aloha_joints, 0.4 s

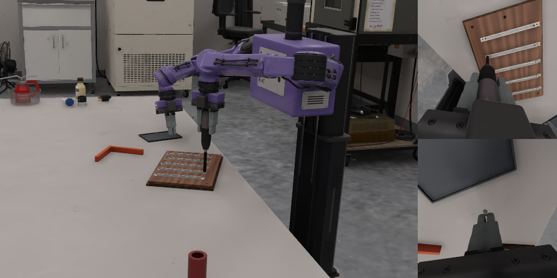R joints 48 64 121 116 -66 -96 -12, 427 -208 49, -5 29 -96, -100 5 7, 3. L joints 109 50 74 116 69 101 -113, 443 166 165, 1 0 -100, 57 -82 0, 32. Torso joints 689. Base. Camera 1130 1771 667, -38 -88 -29, -92 39 4
[1.906, 0.881, 1.289, 2.030, 1.202, 1.757, -1.965, 0.34, 0.841, 1.113, 2.104, 2.024, -1.148, -1.674, -0.203, 0.03, 0.689, 0.000, 0.000, 0.000]

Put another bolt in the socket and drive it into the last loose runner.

[1.891, 0.881, 1.292, 2.024, 1.201, 1.760, -1.973, 0.23, 0.875, 1.068, 2.038, 1.976, -1.068, -1.481, 0.517, 0.06, 0.687, 0.000, 0.000, 0.000]
